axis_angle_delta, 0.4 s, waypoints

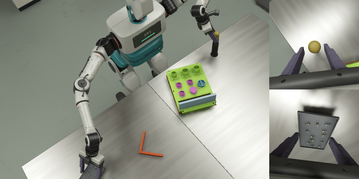R 550 -727 36, 20 -45 -87, 92 40 0, 96. L 368 327 182, 21 37 -91, 86 -52 -1, 62. Base. Camera 1211 -631 1663, -49 21 -85, 58 80 -14

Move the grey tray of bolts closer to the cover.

right position: -6.2 13.8 0.4; rotation: -0.03 0.00 -1.00 10.1; gripper: 8.3
left position: -0.1 0.1 0.0; rotation: -0.85 -0.52 -0.05 0.1
base: 0.0 0.0 0.0
